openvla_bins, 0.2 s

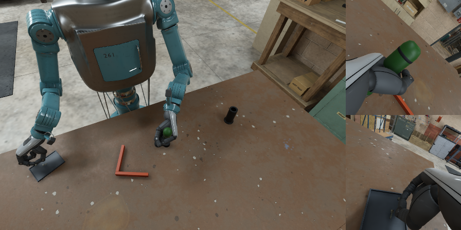R -556 201 744, 0 83 55, -91 22 -34, 0, tips 18 40 106, 19 53 107, 7 45 63. L -73 103 660, -78 59 -18, -61 -79 4, 0, tips 35 -64 103, 20 -38 67, 5 -38 66. Base. Camera 744, 3 -61 -79

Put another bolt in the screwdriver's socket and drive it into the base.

128 128 128 128 128 128 0 128 128 128 128 128 128 128 128 128 128 128 128 128 128 128 0 128 128 128 128 128 128 128 128 128 128 128 128
